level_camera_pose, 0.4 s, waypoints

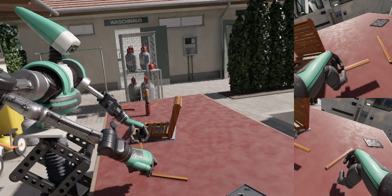R -58 428 667, -7 92 39, 99 2 14, 13, tips 17 27 106, 17 67 108, 6 44 74, -10 40 66, -22 39 59. L -72 437 915, 9 93 -36, -99 3 -15, 2, tips 17 -34 106, 19 -57 108, 6 -44 66, -10 -41 59, -21 -41 54. Base. Camera 481, -2 22 97, 100 9 0
R486607417493592539599502514013t500500500i500500500m500500500r500500500l500500500 L482609479509593464401503485002t500500500i500500500m500500500r500500500l500500500 B500500500

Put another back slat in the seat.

Rm500500499 L501602515515592465402519508000t500498499i500504498m500500501
